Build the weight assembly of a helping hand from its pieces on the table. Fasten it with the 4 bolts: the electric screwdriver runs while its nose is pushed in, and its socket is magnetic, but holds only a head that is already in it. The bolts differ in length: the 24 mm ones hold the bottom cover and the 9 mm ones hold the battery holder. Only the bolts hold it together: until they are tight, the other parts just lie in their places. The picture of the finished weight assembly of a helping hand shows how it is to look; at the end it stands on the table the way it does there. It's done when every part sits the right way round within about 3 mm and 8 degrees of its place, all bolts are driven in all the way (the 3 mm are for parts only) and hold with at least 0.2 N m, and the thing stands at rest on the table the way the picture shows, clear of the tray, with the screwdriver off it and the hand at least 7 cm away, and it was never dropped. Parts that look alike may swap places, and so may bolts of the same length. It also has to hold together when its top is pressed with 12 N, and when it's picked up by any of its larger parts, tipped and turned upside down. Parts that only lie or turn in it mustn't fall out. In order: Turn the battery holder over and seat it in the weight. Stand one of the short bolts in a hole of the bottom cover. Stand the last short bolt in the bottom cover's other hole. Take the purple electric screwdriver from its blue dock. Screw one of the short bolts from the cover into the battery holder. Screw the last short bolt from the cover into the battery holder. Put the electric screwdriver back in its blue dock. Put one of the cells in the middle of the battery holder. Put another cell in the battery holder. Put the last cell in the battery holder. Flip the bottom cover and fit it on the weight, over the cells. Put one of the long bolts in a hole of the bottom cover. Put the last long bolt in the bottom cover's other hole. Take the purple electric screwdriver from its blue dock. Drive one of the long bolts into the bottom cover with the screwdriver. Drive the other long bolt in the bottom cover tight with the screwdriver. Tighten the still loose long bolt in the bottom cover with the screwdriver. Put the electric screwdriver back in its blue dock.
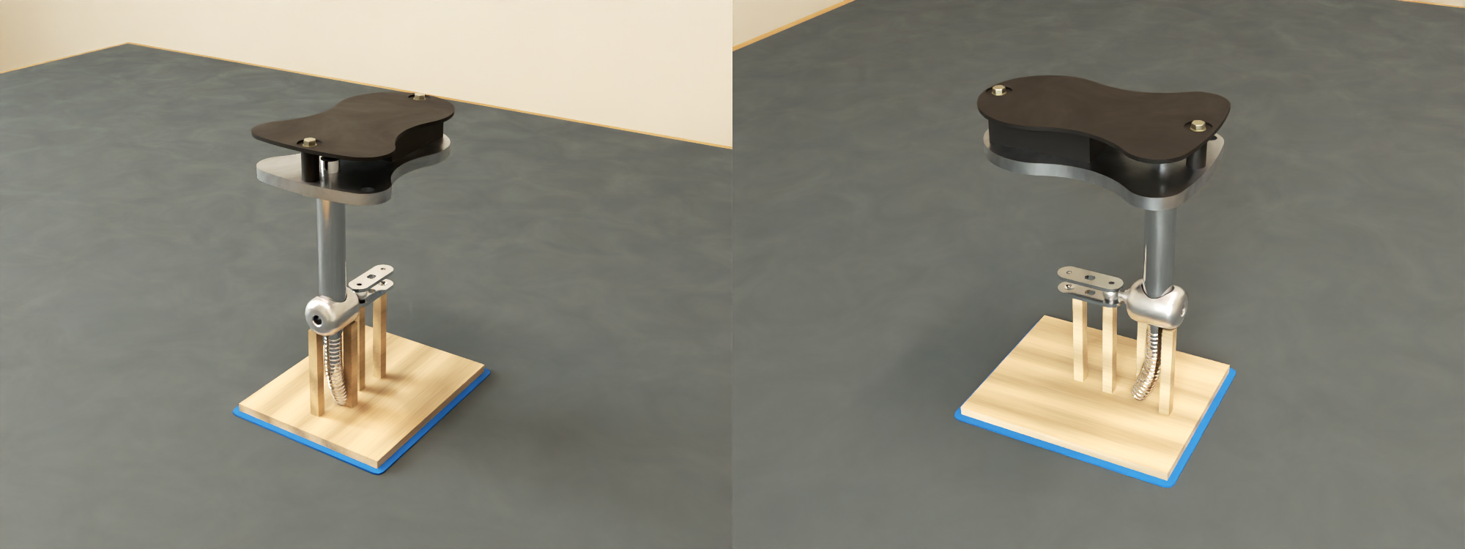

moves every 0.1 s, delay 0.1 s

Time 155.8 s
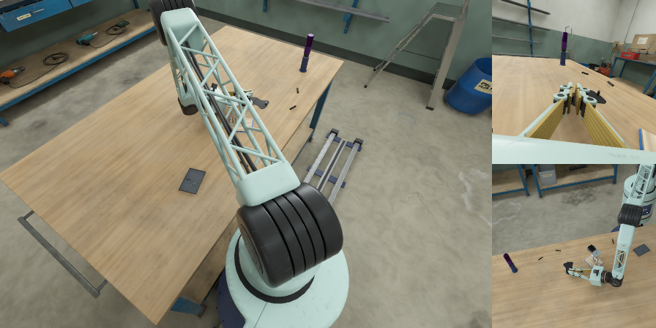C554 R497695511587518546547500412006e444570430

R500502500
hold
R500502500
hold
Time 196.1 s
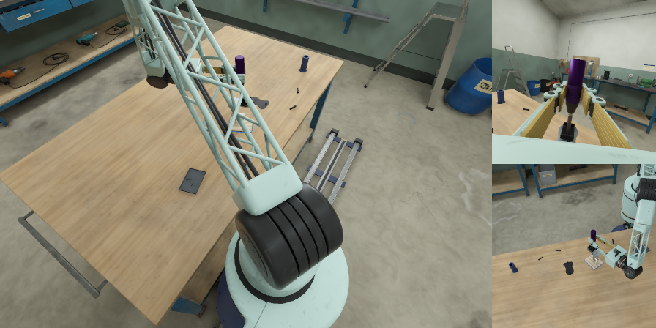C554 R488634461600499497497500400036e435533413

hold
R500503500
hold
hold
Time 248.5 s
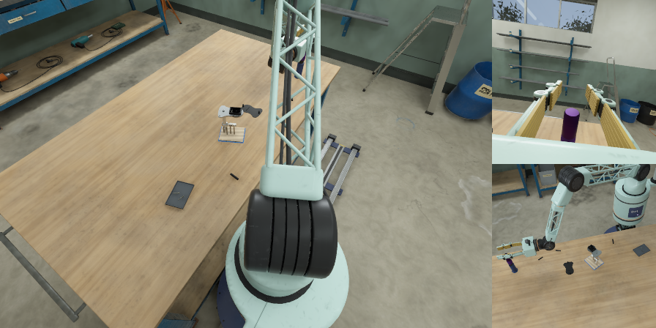C554 R578641571553499585585501447066e528541437

hold
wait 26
R499499497499502500500
R498498492499506499500
R496496487498511499500
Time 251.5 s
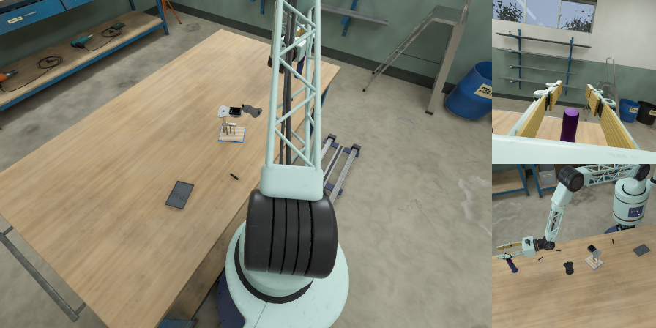C554 R578641570553500585585500447066e527541437

R496497484496515499500
R495496481495519499500
R494496478495521499500
R492496478494521500500
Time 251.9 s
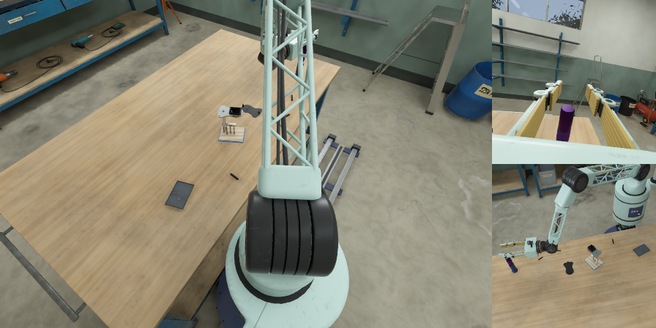C554 R576639564567502574574496433066e518539437

R493496477493521501500
R493496478493521502500
R493497478493522502500
R493496477492521503500
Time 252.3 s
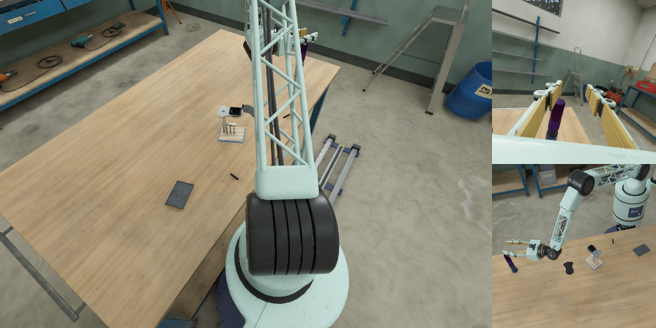C554 R574638555584509553554490416066e506538437

R492497478491520504500
R492497477491520505500
R492499478491519505500
R491499478491519506500
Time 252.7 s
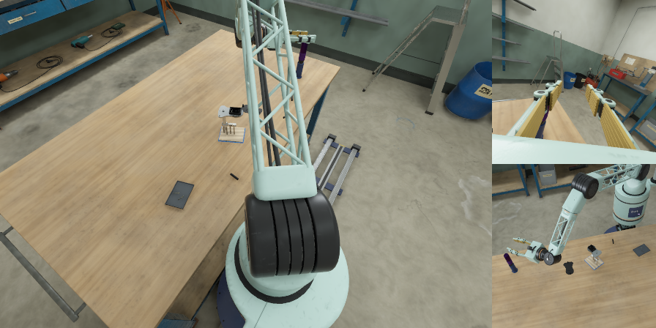C554 R571637546594518527531481407066e499540437

R491499478492518507500
R492500479492518508500
R494500478491517508500
R493502478491517509500
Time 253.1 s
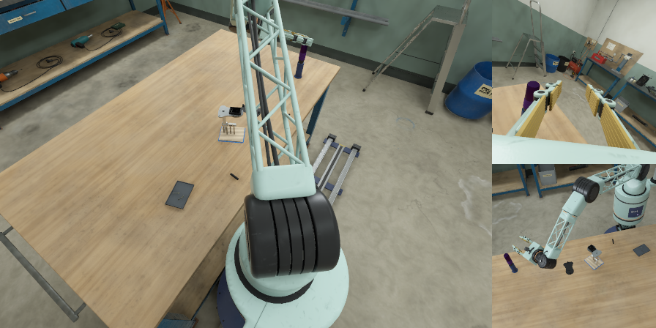C554 R567636538595530501510472405066e497545439

R492503477491516510500
R491503478492516511500
R491503478492515512500
R491505478492515513500
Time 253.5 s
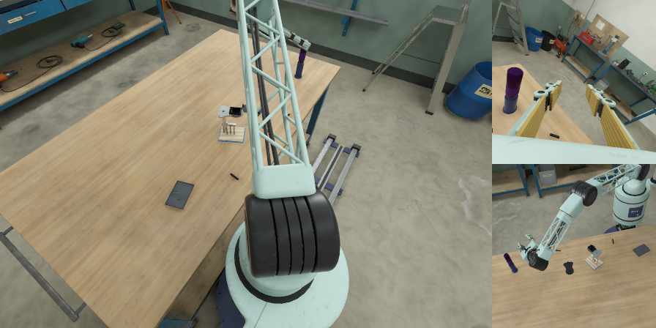C554 R564637530589541480497461408066e499551441

R491506478493515513500
R492507479493514514500
R491509479493514515500
R492510479494514515500
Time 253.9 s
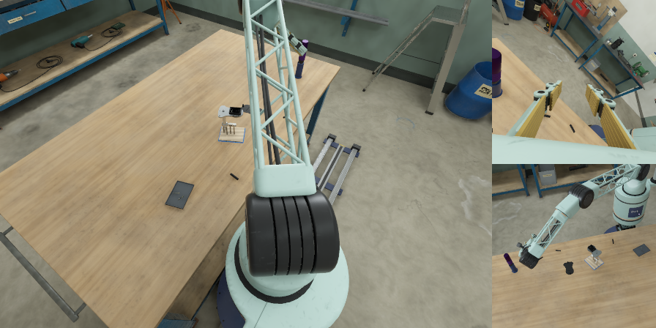C554 R560639520572554458487450414066e505557443

R492512480495513516500
R493513482496513517500
R492514484497512518500
R493517485497512518500
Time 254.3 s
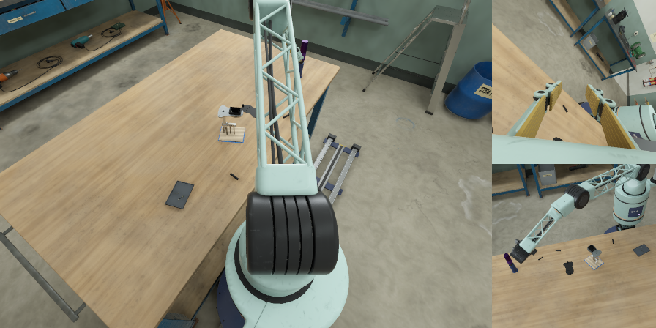C554 R556644512551565444486442420066e513561444

R492517486498512519500
R493520489500512519500
R493520490501511519500
R494521493502511520500
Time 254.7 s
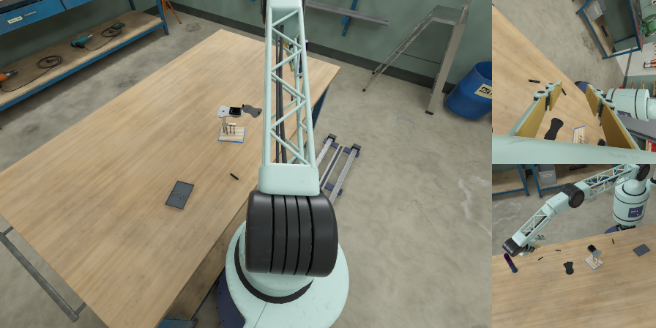C554 R553651507525573437490437423066e523564444

R495522496503510520500
R496523498504510520500
R495523499505510520500
R497523500506510520500
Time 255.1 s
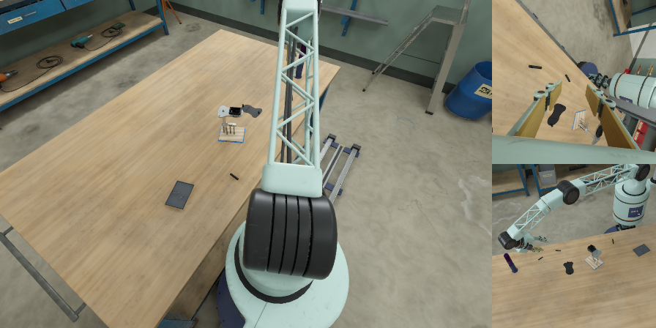C554 R550660505498578437497437422066e535566443

R498522502508510520500
R499523503509510519500
R499523504510509518500
R499522505511509518500
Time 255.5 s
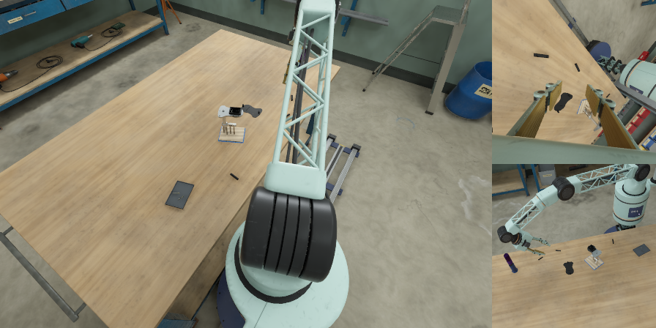C554 R549669505470579446503444417066e548566441

R500521506512510518500
R500521507512510517500
R500522507513510516500
R500522507514509515500
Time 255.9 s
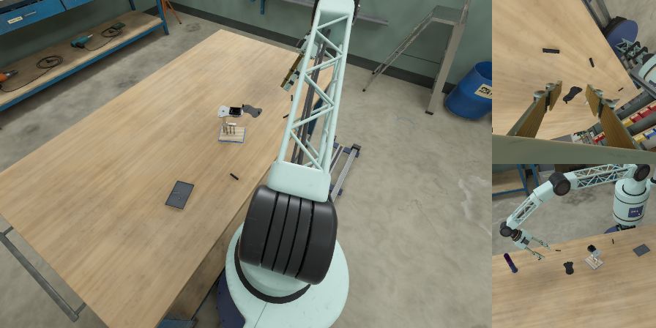C554 R548678507447575461505457410066e560565438

R501521507515510515500
R501521508515510514500
R502521508515510513500
R502520509516510512500
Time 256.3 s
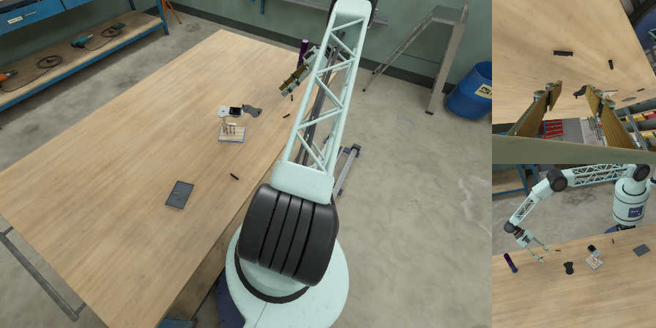C554 R548687510428567481502475403066e571565434

R503520509515510511500
R503517508513509509500
R502514507511507507500
R502508504508505505500
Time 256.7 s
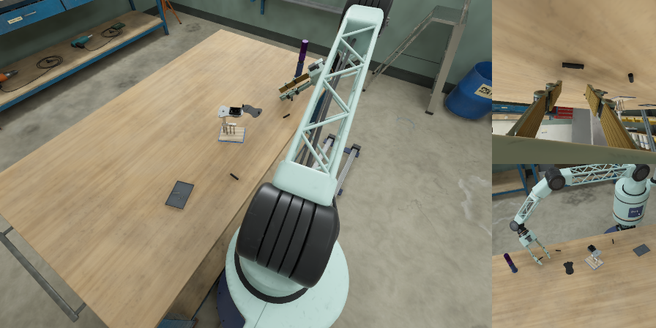C554 R548695514417556502493493400066e580569431

hold
hold
hold
hold
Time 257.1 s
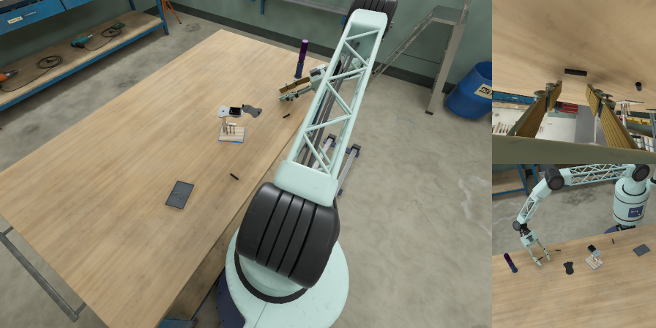C554 R549697515415552510489500401066e583571430

hold
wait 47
R498500500500500499500
R494499500500500498500
R488498501499500496500
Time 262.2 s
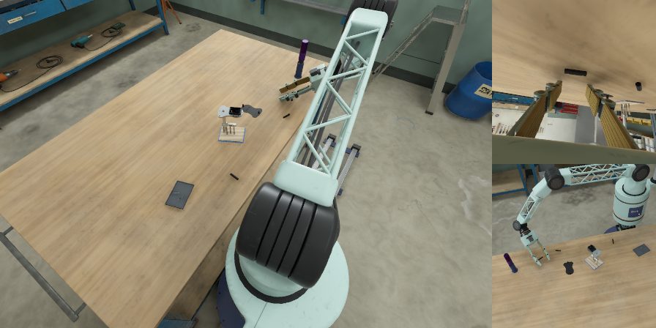C554 R549697515415552510488500401066e583570430

R483498502499500494500
R480496503499500492500
R480496502499500492500
R481497502499500492500
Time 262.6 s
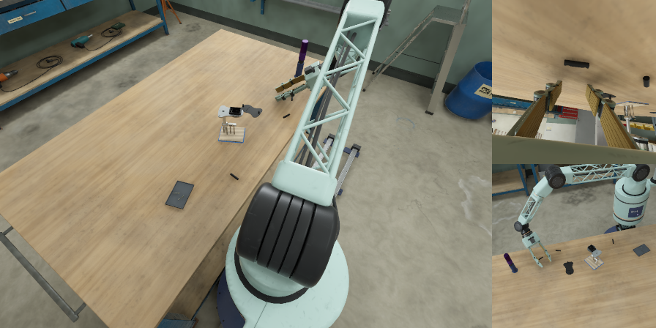C554 R542696516419558510488500401066e577563431

R483499502499500493500
R487498502499500494500
hold
hold
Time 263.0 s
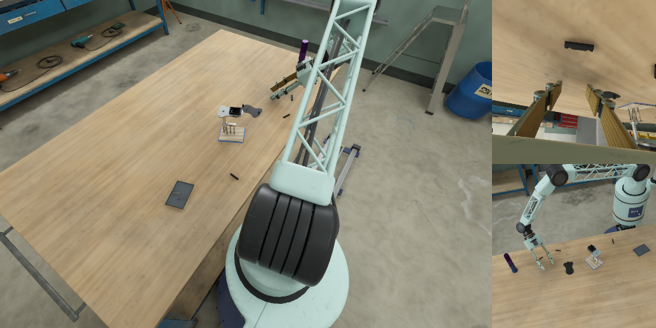C554 R535695516425565509488500401066e569554432

R501500500
hold
hold
hold
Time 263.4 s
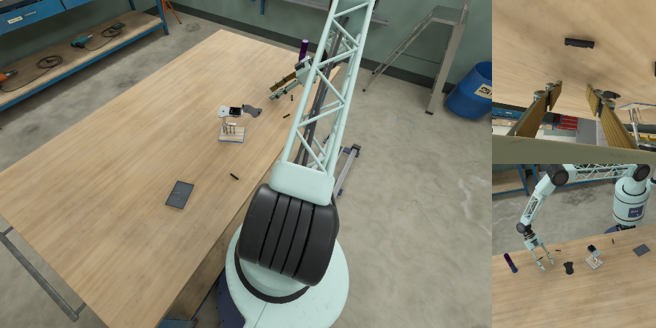C554 R535695516426566509488500401066e568554432

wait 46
R502500500500499499500
R507499501500499495500
R514497501499500491464
R521495499499500486500
R527495498498500483500
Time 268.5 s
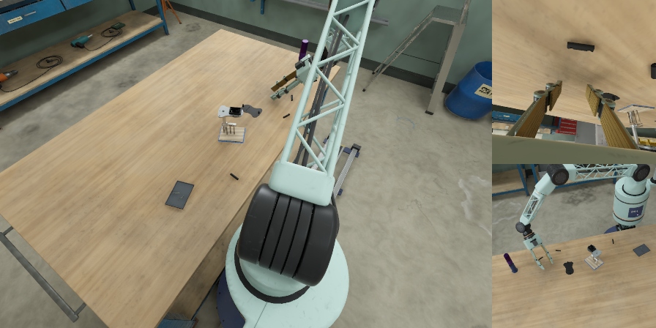C554 R538695517430570508488500401065e567551431

R529494497498499480500
R529494497497499479500
R527494498497499478500
R524497498497499478478
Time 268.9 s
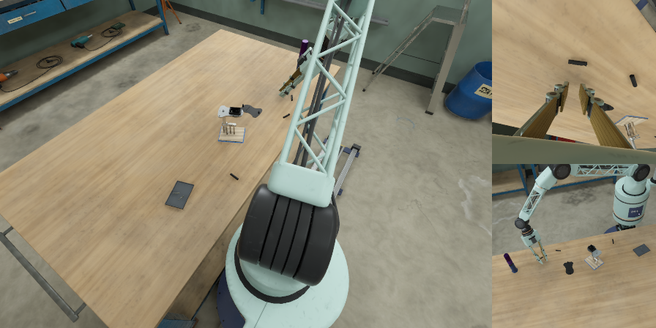C554 R549692516448585507489501401030e564539429

R519500498497500477500
R515503499497500477500
R512504499497499478500
R510505499497499480500
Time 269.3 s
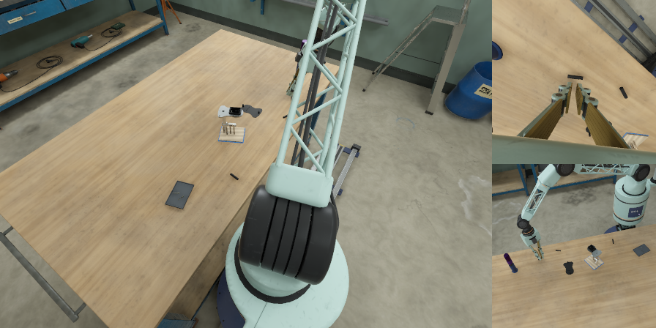C554 R558692515474596504489501401005e555531428

R508505500498500483500
R505505500499500487500
R503505499499500491500
R501505499
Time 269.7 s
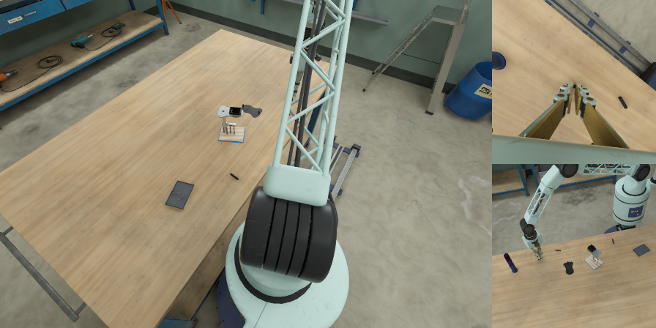C554 R561694515495600501489501401005e546529429

hold
hold
R500500499500500499500
hold
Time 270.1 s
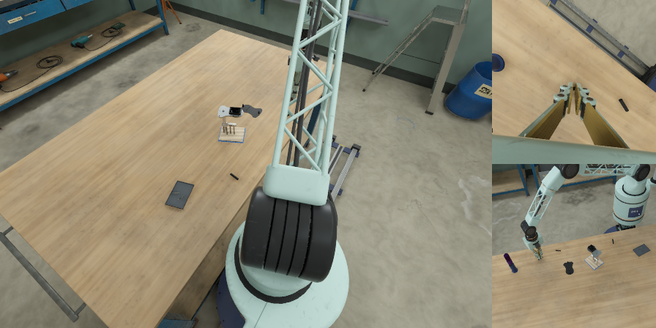C554 R562695515498600501489500401005e544530430

R500500500
hold
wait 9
R500501500
R501502500
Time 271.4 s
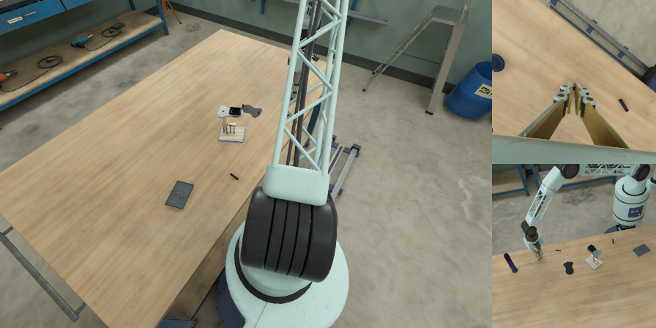C554 R562695514499600501489500401005e544530430

R501504500
R500504500
R500504499
hold
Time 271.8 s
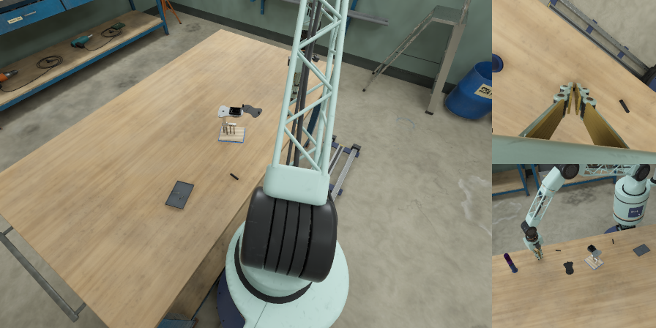C554 R562697514499600500489500401005e544531430

R499501500
R497501500
R495501500
R495501500
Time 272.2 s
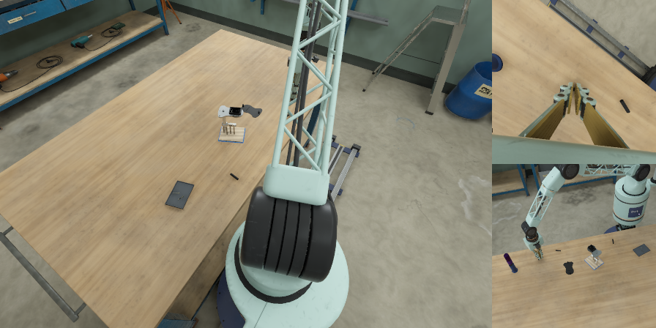C554 R561697514499600501489501401005e544531430

R495501501
R495501501
R495501501
R495501501
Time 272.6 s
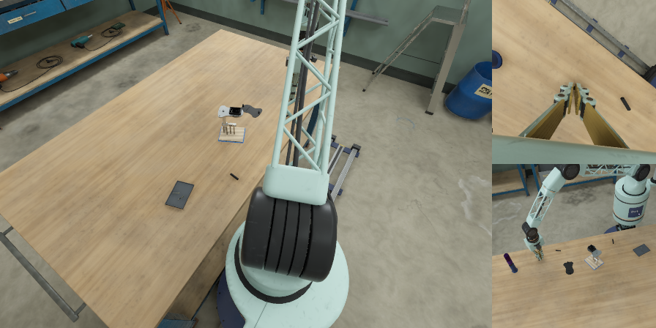C554 R559697515499600501489500401005e543530431

R496501501
R496501501
R498500501
R499499500
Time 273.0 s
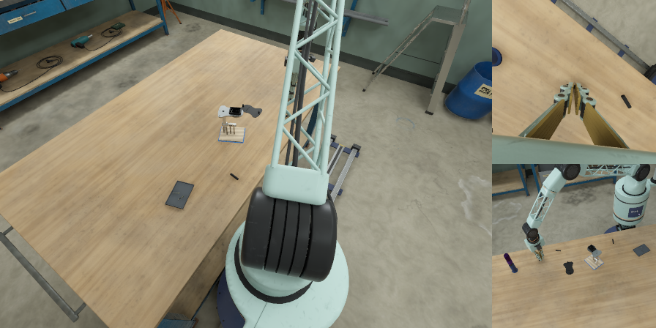C554 R558697515499600500489500401004e541530431

R500497500
R499495501
R498494501500500501500
R496493500500500503540
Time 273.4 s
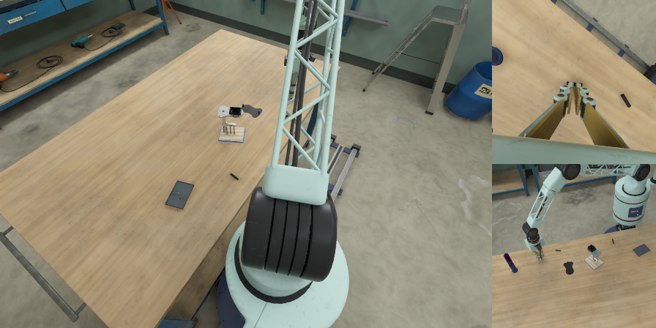C554 R557696515499600501489501401005e541530431

R494493500501500506540
R493494501501500510540
R493496501501500514540
R493498501501500518540
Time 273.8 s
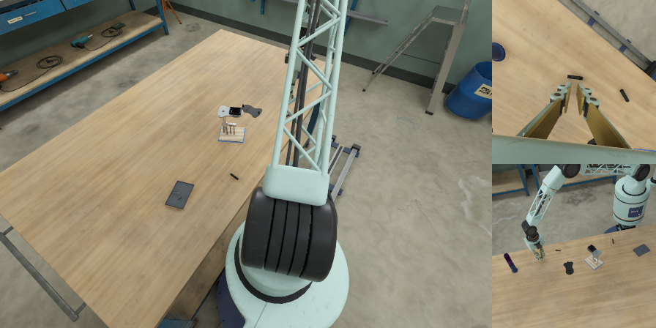C554 R555693515492600502489501401024e543528430

R491498501502500520528
R490499501503500522500
R487501501503500522500
R484503501503500522500
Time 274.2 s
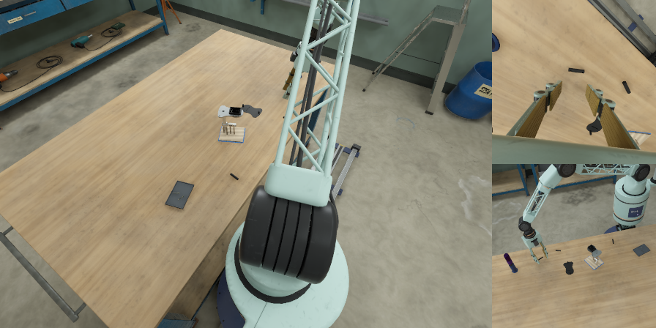C554 R551692515468595503489500401066e554532429

R478504502503500522500
R476505502502501522500
R476505502502501522500
R477505501503501520500
